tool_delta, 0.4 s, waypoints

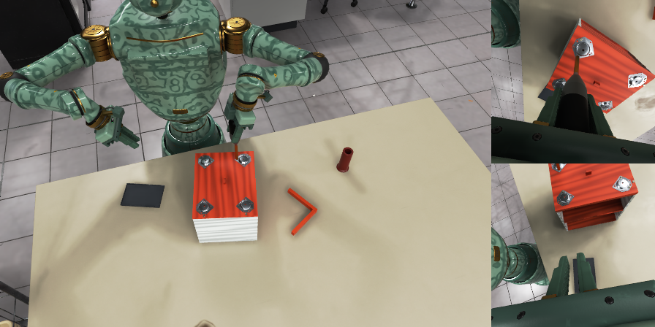R -358 897 722, 53 85 4, 6 0 -100, 14. L -53 887 742, -28 96 -10, 32 0 -95, 36. Base. Camera 1219, -1 82 58, 100 2 0

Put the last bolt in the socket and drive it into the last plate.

R500500500 L498502501500500500490 B500500500
